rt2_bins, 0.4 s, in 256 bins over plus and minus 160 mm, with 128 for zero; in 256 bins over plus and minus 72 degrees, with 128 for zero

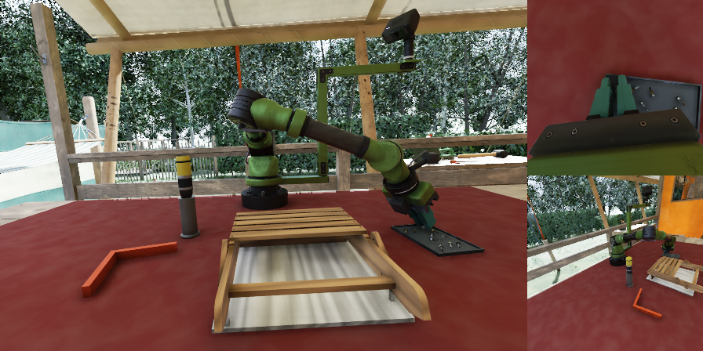R 284 398 23, -27 58 -77, 91 42 0, 13. Camera 864 39 243, -99 -4 -16, -4 100 -5

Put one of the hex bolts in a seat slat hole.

0 128 129 125 128 128 128 255
